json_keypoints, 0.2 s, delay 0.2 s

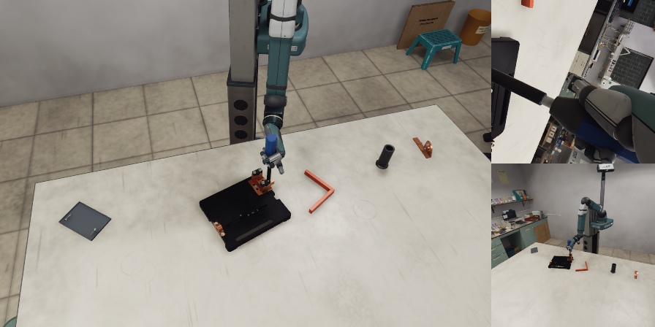R 8 -601 191, -61 -68 -41, 75 -67 1, 0, tips 65 96 79, 21 36 84, 5 27 65. Base. Camera 30 -1312 1047, -6 64 -76, 100 10 0
{"arm": {"points": [80.6, -519.1, 239.7, 0.3, -594.4, 190.9, 15.2, -607.7, 191.0], "thumb": [64.8, 96.0, 78.6], "index": [21.1, 36.2, 84.1], "middle": [4.8, 27.2, 64.7]}, "base": [0.0, 0.0, 0.000]}

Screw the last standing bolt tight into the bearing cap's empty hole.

{"arm": {"points": [79.5, -518.8, 235.0, -0.8, -594.3, 186.3, 14.2, -607.6, 186.4], "thumb": [64.5, 95.3, 79.9], "index": [21.3, 36.5, 74.0], "middle": [5.3, 33.7, 57.3]}, "base": [0.1, 0.0, 0.000]}
